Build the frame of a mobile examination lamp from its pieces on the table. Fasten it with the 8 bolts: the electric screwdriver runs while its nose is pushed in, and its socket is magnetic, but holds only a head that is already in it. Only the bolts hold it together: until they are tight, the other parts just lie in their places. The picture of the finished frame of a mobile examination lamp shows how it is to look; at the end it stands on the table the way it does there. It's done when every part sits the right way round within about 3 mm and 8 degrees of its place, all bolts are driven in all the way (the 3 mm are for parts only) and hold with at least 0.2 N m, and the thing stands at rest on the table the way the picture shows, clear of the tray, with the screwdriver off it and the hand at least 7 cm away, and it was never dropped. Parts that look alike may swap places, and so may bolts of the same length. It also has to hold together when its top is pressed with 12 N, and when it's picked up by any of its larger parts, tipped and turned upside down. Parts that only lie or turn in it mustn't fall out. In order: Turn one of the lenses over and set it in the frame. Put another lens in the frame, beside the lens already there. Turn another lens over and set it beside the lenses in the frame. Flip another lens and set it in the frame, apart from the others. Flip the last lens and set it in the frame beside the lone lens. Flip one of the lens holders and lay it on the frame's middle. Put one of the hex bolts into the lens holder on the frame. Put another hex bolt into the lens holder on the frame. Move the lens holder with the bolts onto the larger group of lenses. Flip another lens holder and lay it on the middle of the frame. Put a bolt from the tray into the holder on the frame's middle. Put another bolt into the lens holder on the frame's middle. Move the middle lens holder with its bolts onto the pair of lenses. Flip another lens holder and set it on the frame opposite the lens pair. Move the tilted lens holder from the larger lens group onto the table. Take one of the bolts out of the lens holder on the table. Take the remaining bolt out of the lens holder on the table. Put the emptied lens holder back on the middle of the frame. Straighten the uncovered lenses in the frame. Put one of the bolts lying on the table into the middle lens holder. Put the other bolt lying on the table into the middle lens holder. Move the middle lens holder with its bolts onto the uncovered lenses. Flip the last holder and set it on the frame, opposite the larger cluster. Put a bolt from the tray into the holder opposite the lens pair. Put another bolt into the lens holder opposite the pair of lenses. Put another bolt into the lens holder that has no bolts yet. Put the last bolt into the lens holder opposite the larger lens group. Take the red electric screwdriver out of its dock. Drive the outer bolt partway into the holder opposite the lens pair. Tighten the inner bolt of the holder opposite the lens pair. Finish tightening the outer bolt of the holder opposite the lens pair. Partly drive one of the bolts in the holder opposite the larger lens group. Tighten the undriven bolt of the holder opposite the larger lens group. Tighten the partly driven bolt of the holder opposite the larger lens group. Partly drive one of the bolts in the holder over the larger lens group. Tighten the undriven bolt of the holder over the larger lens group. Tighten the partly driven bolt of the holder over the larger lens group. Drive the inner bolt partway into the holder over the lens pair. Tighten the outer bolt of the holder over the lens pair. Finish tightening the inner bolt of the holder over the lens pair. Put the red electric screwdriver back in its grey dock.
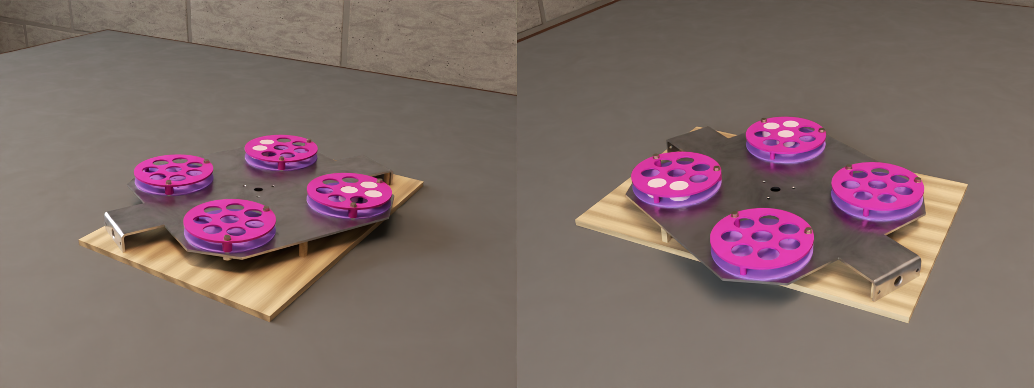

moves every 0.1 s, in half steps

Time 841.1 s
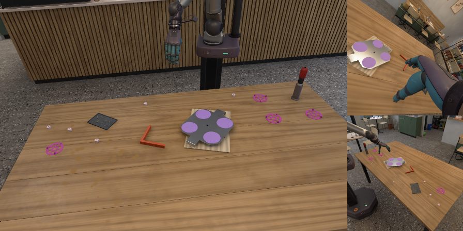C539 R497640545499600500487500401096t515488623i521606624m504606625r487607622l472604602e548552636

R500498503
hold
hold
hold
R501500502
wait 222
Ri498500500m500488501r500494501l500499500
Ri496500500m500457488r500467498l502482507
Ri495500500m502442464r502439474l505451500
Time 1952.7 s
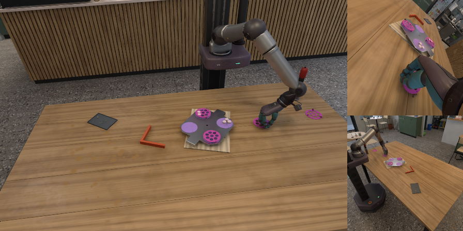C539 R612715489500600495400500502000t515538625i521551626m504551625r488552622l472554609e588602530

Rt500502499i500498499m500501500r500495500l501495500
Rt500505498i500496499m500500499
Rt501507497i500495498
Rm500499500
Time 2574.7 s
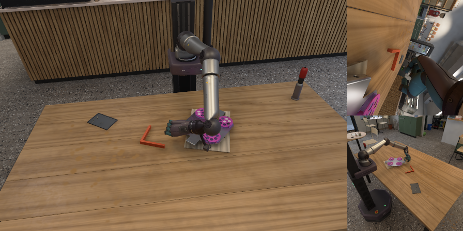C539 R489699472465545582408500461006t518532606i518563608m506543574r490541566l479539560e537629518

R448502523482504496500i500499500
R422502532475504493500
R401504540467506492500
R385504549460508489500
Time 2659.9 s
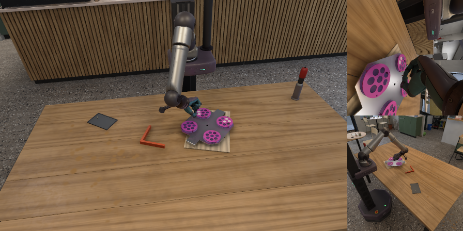C539 R522700497557582493512500599000t518539606i519552608m506543572r490541564l479540557e507591530

R494508502497502482500
R491514501496500471500
R487518502495500462500
R487522502496500456500
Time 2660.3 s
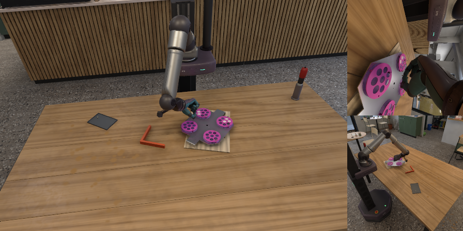C539 R521702497569572492512500599000t518539606i519552608m506543572r490541564l479540557e502595528

R485524503495500452500
R485524503495500452500
R487524502494500455500
R488526501495502462500
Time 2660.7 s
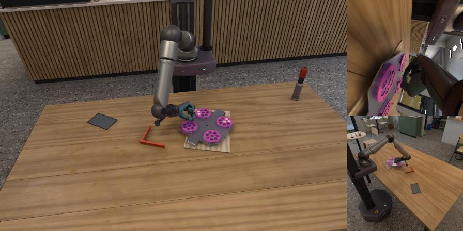C539 R519705497585552490512500599000t518539606i519552608m506543572r490541564l479540557e492604525

R494524502496502474500
R495522504498500484500
R498516501
R500512503
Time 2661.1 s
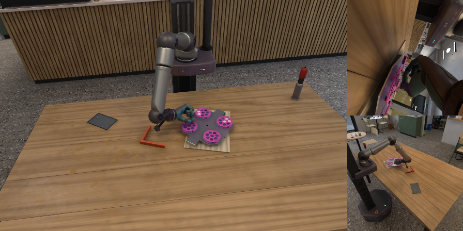C539 R519708497589544490512500599000t518539606i519552608m506543572r490541564l479540557e487610523

hold
hold
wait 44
R500500500
R500504500
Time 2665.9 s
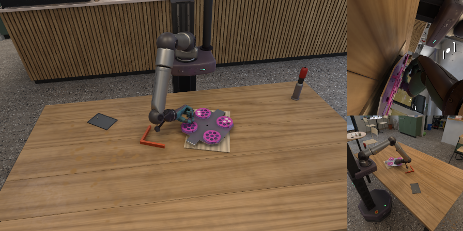C539 R519709497589544490512500599000t518539606i519552608m506543572r490541564l479540557e487611523

R498508501
hold
R500504503
hold
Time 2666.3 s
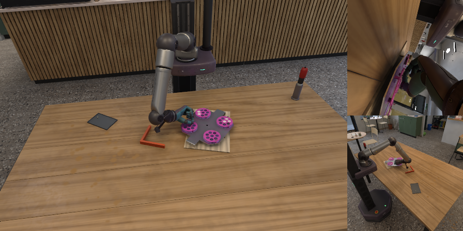C539 R519710497589544490512499599000t518539606i519552608m506543572r490541564l479540557e487612522

hold
hold
hold
hold
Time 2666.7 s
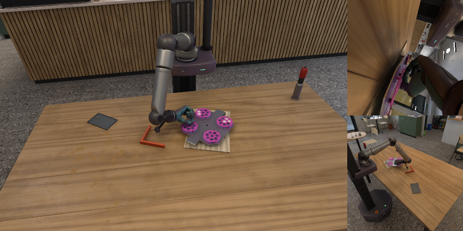C539 R519710497589544490512500599000t518539606i519552608m506543572r490541564l479540557e487612522

hold
hold
hold
hold
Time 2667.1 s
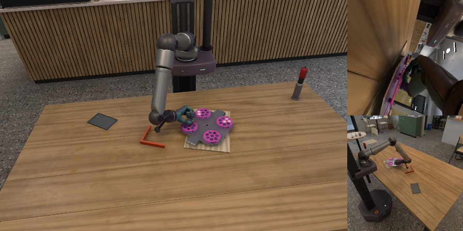C539 R519710497589544490512499599000t518539606i519552608m506543572r490541564l479540557e487612522

hold
hold
hold
hold
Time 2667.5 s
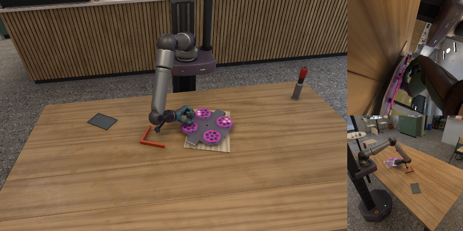C539 R519710497589544490512500599000t518539606i519552608m506543572r490541564l479540557e487612522

hold
hold
hold
hold
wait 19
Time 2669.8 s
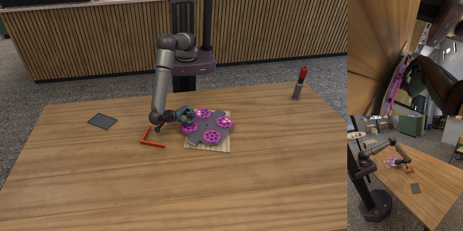C539 R519710497589544490512500599000t518539606i519552608m506543572r490541564l479540557e487612522

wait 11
R501496502
hold
hold
hold
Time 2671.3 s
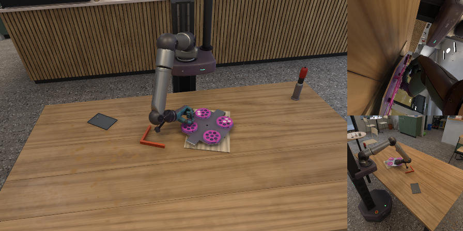C539 R519710497589544490512499599000t518539606i519552608m506543572r490541564l479540557e487612522

hold
hold
hold
hold
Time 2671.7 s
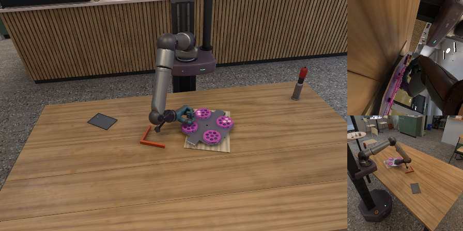C539 R519710497589544490512499599000t518539606i519552608m506543572r490541564l479540557e487612522

hold
hold
hold
hold
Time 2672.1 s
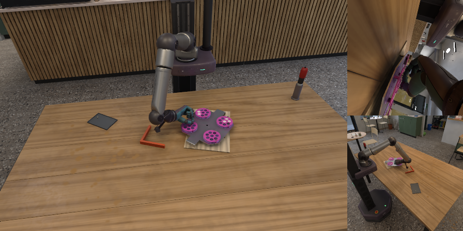C539 R519710497589544490512500599000t518539606i519552608m506543572r490541564l479540557e487612522

hold
hold
hold
hold
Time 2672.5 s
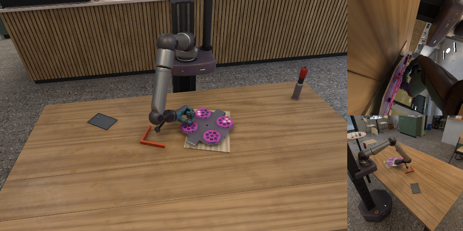C539 R519710497589544490512500599000t518539606i519552608m506543572r490541564l479540557e487612522

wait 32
R500500503
R500502503
hold
hold
hold
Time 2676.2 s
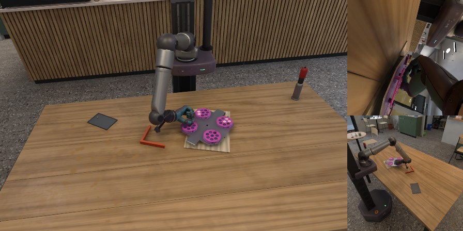C539 R519710497589544490512499599000t518539606i519551608m506543572r490541564l479540557e487612522

hold
hold
hold
hold
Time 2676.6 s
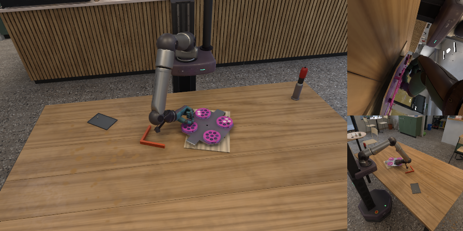C539 R519710497589544490512500599000t518539606i519551608m506543572r490541564l479540557e487612522

hold
hold
hold
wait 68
R500498500
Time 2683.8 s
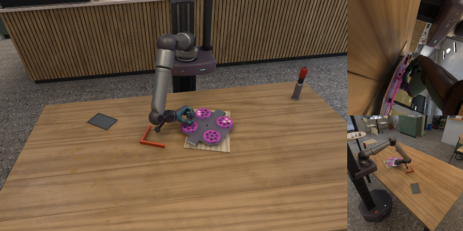C539 R519710497589544490512500599000t518539606i519551608m506543572r490541564l479540557e487612522

R500494500
R501488502
R501482502
R500476503497500500500
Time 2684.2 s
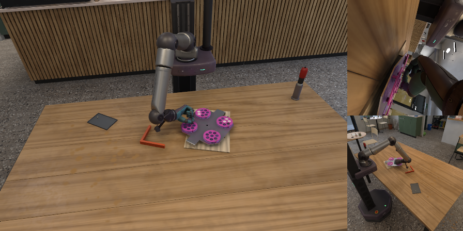C539 R519709497589544490512500599000t518539607i519551608m506543572r490541564l479540557e487611523

R498472501495498496500
R500470500490494493500
R500470500485488489500
R502470499478484486500
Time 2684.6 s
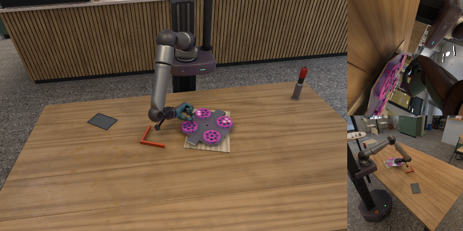C539 R519704497591540490508505600000t518539607i519551608m506543572r490541564l479540557e487608524

R502472499471480484500
R503474498466476480500
R503476498463474480500
R502478496462474478500
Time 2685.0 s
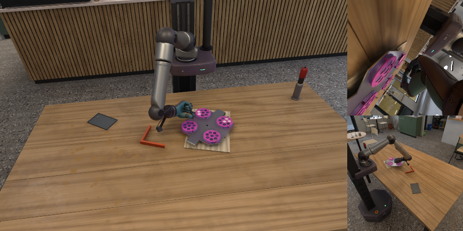C539 R519700497595531495499520598000t518539607i519551608m506543572r490541564l479540557e486606525

R502478496462474478500
R503480498464474477500
R505480496464474477500
R505484496465474476500
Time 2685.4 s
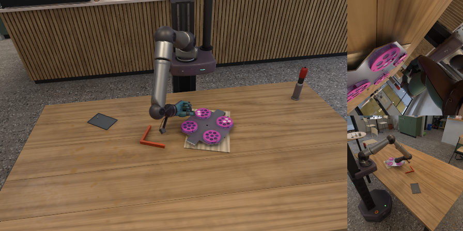C539 R520697496598519504489540591000t518539607i519551608m506543572r490541564l479540557e485605526

R504486495465472476500
R504488495465472476500
R504490495465472476500
R505490494465472476500
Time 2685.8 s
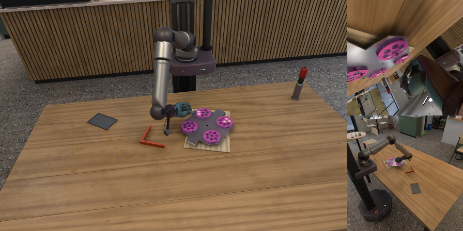C539 R521694496598507518481560577000t518539607i519551608m506543572r490541564l479540557e483606526

R505492494467472475500
R505492494467472475500
R505492494467472475500
R504492495467472475500
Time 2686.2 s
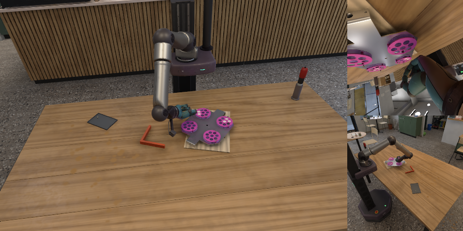C539 R521693495595499532480576562000t518539607i519551608m506543572r490541564l479540557e483607526

R505492494467472475500
R505494494468470473500
R508494494468470473500
R508494494470470472500
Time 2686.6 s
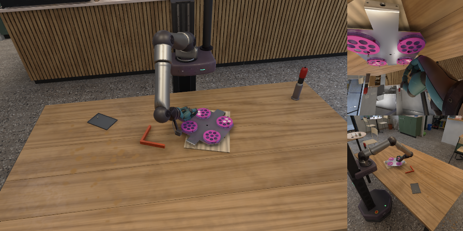C539 R522692494587493548483588544000t518539607i519551608m506543572r490541564l479540557e482609525

R508494494470470472500
R506494495470470472500
R506496495471470474500
R508496494471470474500
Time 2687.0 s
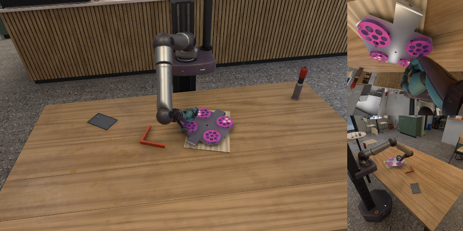C539 R523691494577490563490596527000t518539607i519551608m506543572r490541564l479540557e482612524

R508496494471468474500
R508494494472468471500
R506496495472468471500
R508496494473468470500
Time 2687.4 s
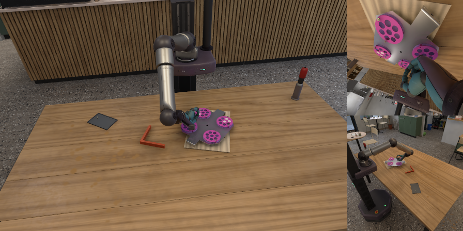C539 R523691493563490577502599511000t518539607i519551608m506543572r490541564l479540557e483614523

R509498496474468472500
R509498496474466472500
R510498497474466472500
R509496496474466472500
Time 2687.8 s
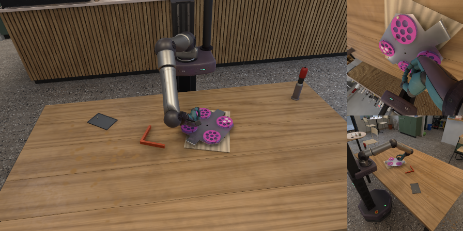C539 R524691492546493589516599499000t518539607i519551608m506543572r490541564l479540557e484617521

R510496497474468472500
R506496498482476478500
Re499512498
R501500502495494494500
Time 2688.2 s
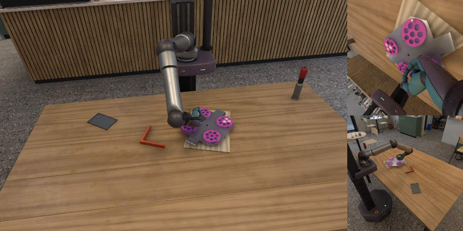C539 R525690492534498594527596493000t518539607i519551608m506543572r490541564l479540557e485618521

hold
hold
hold
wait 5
R501498502498494497500
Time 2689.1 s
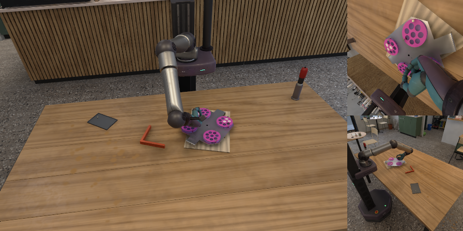C539 R525691492534498594528596492000t518539607i519551608m506543572r490541564l479540557e485619521

R503498500489486488500
R506498498483476480500
R508500497478468474500
R509500499479466471500
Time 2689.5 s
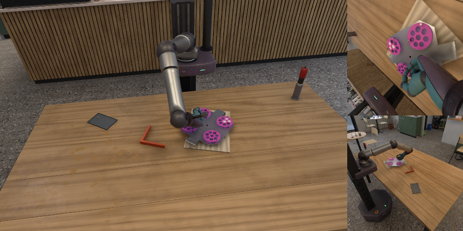C539 R525691492524502597537592489000t518539607i519551608m506543572r490541564l479540557e486620520

R509500499479464471500
R509500499479464471500
R510500500479464471500
R510500500481464470500
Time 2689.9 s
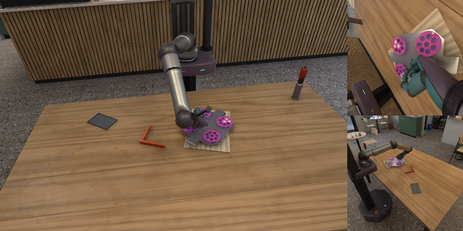C539 R526691491503513599555583488000t518539607i519551608m506543572r490541564l479540557e488622519

R510500500481464470500
R510500500481464470500
R507502500481464470500
R508502501482464468500
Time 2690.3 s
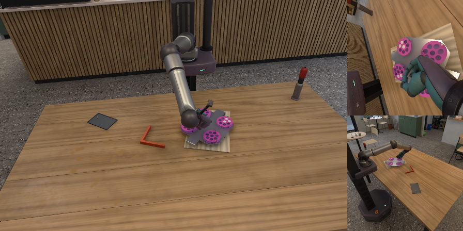C539 R527692491487524596570571492000t518539607i519551608m506543572r490541564l479540557e490623518

R507504503482464468500
R508504501482462468500
R508504501483462470500
R508504501483462470500
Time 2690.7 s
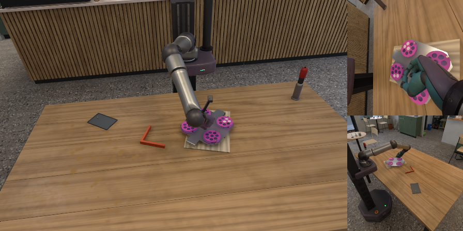C539 R528693490473536589581558501000t518539606i519551608m506543572r490541564l479540557e491623518

R507504503483462470500
R507504503483462470500
R507504503485462469500
R507506503486462471500
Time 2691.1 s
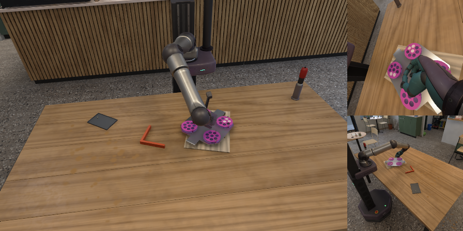C539 R529695490462549579588545515000t518539606i519551608m506543572r490541564l479540557e493623518

R506508501486462471500
R507508503486462471500
R505508504486460471500
R505508504488460469500e497506500
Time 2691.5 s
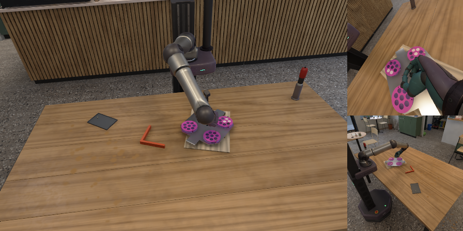C539 R529697490455561566589532531000t518539606i519551608m506543572r490541564l479540557e493623518

R505510504488460469500
R504510502489460471500
R504512502489460471500
R502514503489460471500
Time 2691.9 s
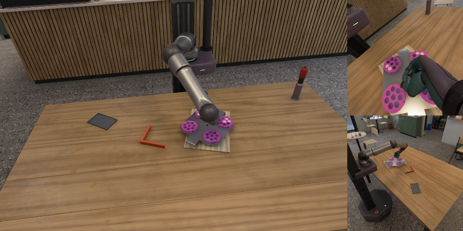C539 R530699489453571553586522546000t518539606i519551608m506543572r490541564l479540557e493623518

R504516505490460470500
R501518504490460470500
R502520503490460470500
R502522503492460471500
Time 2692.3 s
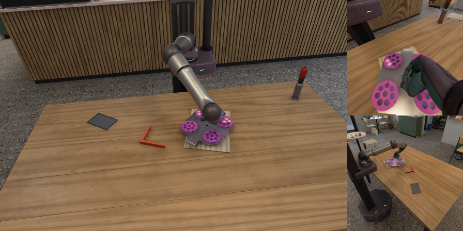C539 R531702489456582537575511565000t518539606i519551608m506543572r490541564l479540557e492624518

R500524503492458471500
R501526504493458470500
R500526503492458471500
R501524504493462473500
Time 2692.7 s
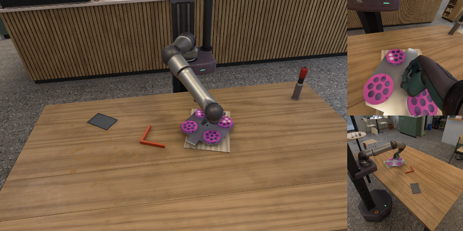C539 R531707489462589524559503580000t518539606i519551608m506543572r490541564l479540557e491625518

R500522503494466477500
R501516502496472481500
R501512502497480485500
R501506502
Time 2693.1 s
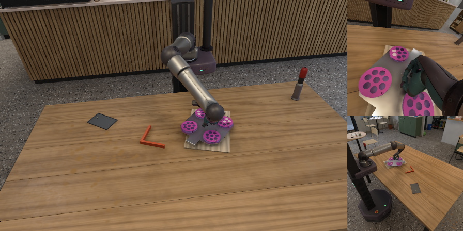C539 R532709489468593517548500588000t518539606i519551608m506543572r490541564l479540557e490626518

R500504503499494496500
hold
hold
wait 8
R498502501
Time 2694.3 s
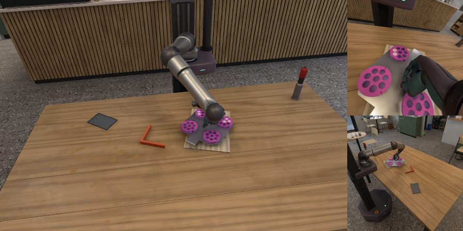C539 R532710489469594516546500589000t518539606i519551608m506543572r490541564l479540557e490626518

R498508501
R498516501
R500522500e499520496
R500524500
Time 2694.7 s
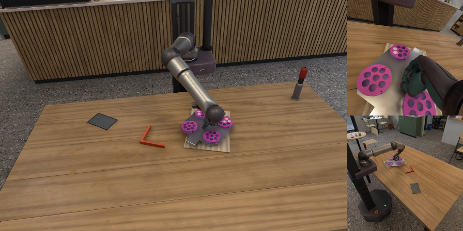C539 R532712489469594516546500589000t518539606i519551608m506543572r490541564l479540557e490627517

R500520503
R500516503
hold
R500504500497500500500
